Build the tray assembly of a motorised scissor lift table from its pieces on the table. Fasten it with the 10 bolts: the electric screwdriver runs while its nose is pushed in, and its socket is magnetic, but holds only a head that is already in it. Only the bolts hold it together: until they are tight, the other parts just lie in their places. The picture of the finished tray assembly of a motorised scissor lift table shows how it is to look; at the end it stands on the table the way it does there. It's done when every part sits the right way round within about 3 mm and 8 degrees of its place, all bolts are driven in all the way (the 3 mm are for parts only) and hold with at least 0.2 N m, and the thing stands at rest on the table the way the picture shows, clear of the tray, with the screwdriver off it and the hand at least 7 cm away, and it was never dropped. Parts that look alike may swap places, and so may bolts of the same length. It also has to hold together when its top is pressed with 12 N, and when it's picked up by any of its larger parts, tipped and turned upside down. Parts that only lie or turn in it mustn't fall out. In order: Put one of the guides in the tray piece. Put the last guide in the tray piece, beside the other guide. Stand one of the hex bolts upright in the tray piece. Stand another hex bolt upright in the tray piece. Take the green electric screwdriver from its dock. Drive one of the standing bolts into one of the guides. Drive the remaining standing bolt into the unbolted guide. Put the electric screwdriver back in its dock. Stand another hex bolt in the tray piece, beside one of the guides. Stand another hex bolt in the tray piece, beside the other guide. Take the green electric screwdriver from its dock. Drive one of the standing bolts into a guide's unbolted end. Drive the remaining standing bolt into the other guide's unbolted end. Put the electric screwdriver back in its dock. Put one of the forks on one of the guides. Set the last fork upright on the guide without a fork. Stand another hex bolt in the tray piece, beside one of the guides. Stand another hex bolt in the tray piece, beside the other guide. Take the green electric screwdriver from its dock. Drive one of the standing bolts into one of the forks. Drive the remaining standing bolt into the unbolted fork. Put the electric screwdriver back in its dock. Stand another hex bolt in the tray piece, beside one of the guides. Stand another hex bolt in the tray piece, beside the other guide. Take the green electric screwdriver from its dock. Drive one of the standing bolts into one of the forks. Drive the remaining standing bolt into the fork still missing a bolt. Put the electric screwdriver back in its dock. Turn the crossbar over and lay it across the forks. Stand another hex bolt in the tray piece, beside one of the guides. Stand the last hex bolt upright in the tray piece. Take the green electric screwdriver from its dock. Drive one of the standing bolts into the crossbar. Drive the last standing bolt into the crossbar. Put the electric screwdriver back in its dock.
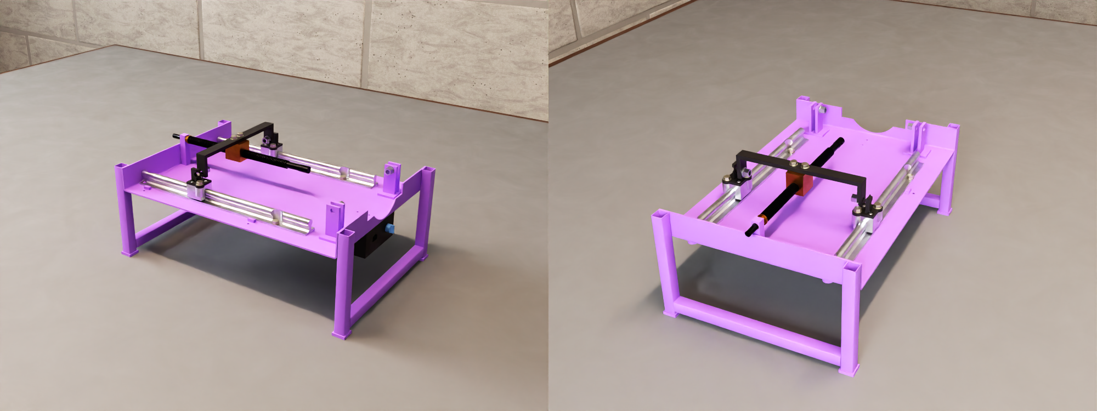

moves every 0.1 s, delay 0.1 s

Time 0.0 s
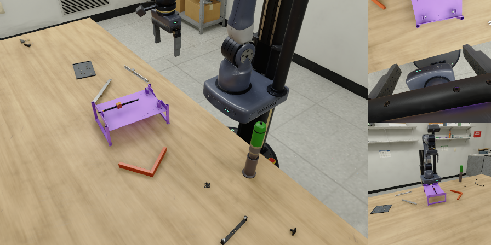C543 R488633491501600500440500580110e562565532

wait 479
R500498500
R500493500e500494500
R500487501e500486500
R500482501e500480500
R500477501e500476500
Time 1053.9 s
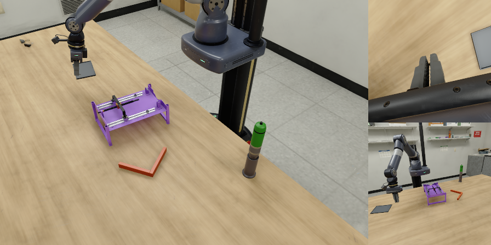C543 R383688532479597486469507595006e455573552

R516482451494497506500
R520483452494497506500
R523485452495497506500
R526488454495497505500
R528489455494497505500
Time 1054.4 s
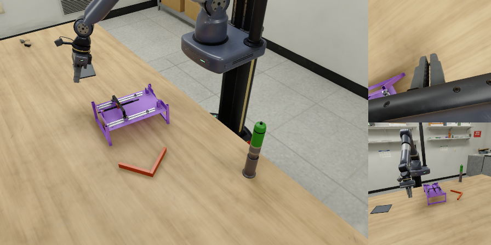C543 R394680505470592476463512592006e465563540

R530490458495497505500
R533490461495498504500
R535489463495498504500
R537488465495498505500
R539488467495499505500
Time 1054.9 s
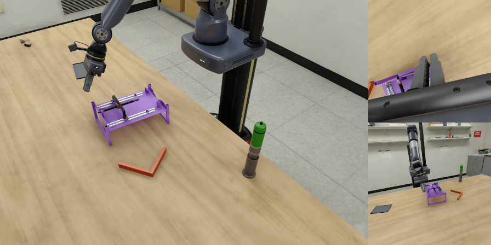C543 R412675483462586466457516589006e476556530

R541488470496499505500
R543488473496498505500
R544488476496498505500
R546489482496499505500
R548493488498500505500
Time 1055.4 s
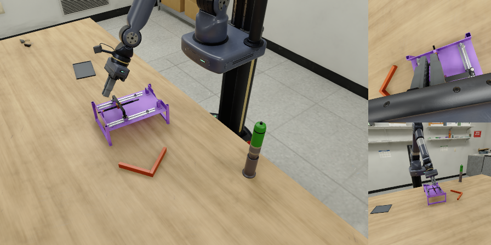C543 R435669469455579459454519587006e491549523

R550499494499500505500
R551507502501499504500
R550513510503499504500
R545517518505500504500
R540520523506500504500
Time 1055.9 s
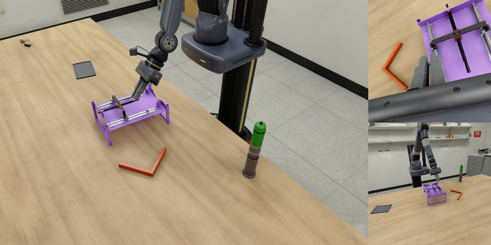C543 R462673471448576462452511587006e505547514

R537521525507499503500
R529517522506499503500
R518511516505499502500
R509505510503500501500
R503502505
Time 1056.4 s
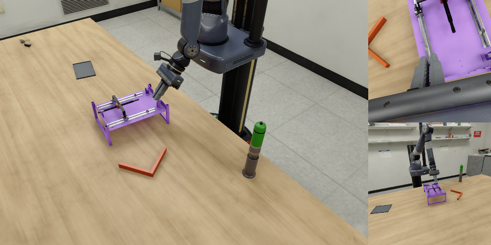C543 R476681481445577469451500587006e511552506

hold
hold
hold
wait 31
R500501501
R501502501
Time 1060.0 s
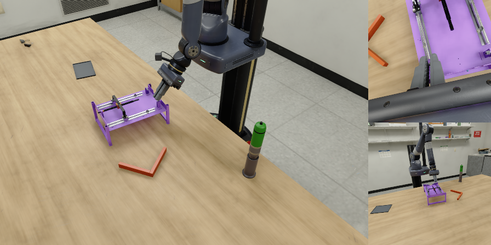C543 R476681481445577469451500587006e511552506

R501503501
R500504501
R500504501
R500503501
R500502501
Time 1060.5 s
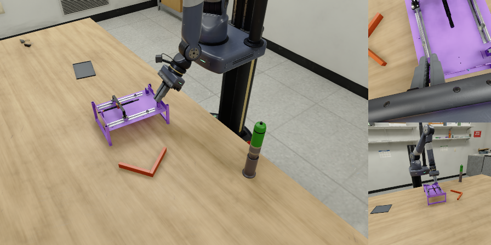C543 R476683481445577469451500587006e511554504

R500501501500500500514
R500500501500500500506
hold
hold
hold
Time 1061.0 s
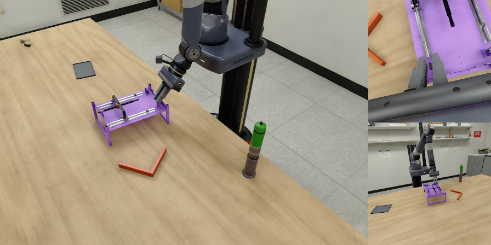C543 R476684481445577469451500587012e511554503

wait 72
R500498501
R500497501
R501494501
R503488502
R506485501499499499540
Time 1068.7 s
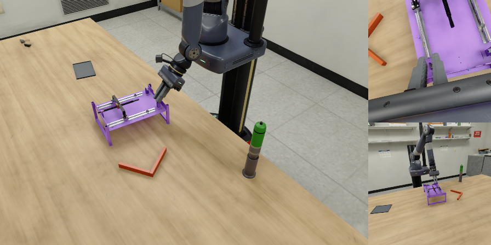C543 R477682481445577469451500587012e512552506

R510484496497498496540
R515484491495498492540
R521483485494497489537
R525481480494495487500
R529479477494494485500
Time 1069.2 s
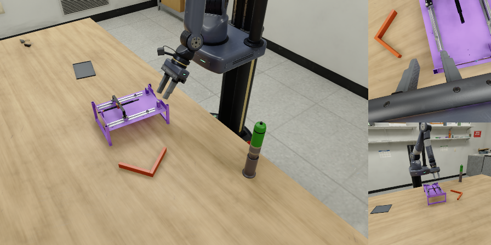C543 R485673475457581461448513584048e517542516

R530479477495495484500
R529480478496495485500
R525483480498495488500
R521487484500496490500
R519489485500496491500
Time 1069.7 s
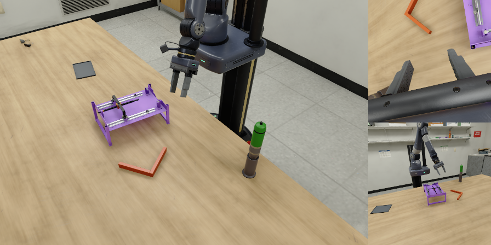C543 R500663463482586452446532578062e521536525

R523489482500495491500
R529488477501495489500
R535486474504494488500
R539485471506494488500
R541485470508494489500
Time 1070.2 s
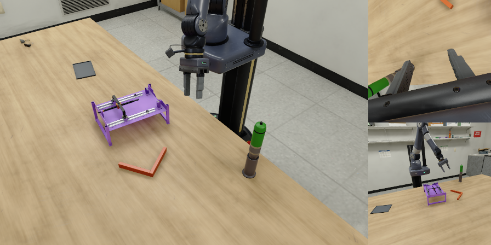C543 R515657451504589455446540574062e525536524

R541486470510494491500
R539486471511496494500
R537486471512497497500
R537489471512498499500
R537493472512500502500
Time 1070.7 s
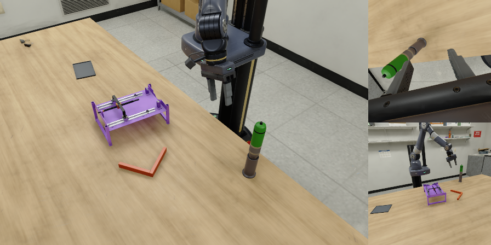C543 R537650434517595475445530578062e532542513

R537496472512502505500
R536499471512503506500
R533503473510505507500
R529504477507505508500
R521503484505504507500
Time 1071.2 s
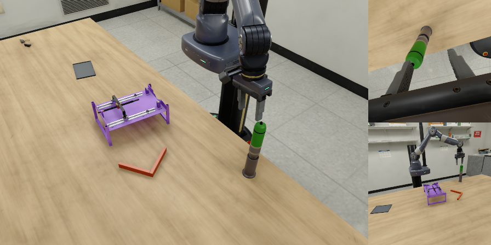C543 R556650418506600496448506585062e544559496

R512502490503503504500
R505500496
R502500500
R500499501499500500500
hold
